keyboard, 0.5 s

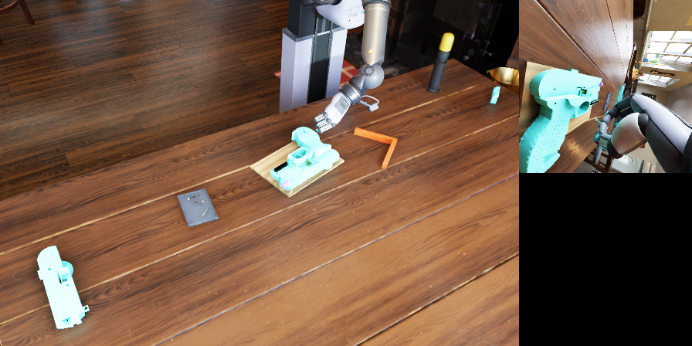R 166 774 1060, -64 72 27, -36 2 -93, 0, tips 15 34 90, 16 44 91, 5 38 53, -8 37 47. Base. Camera 884, 1 67 74, 100 -1 0

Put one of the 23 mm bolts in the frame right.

> d21 f34 w6 i1 j3
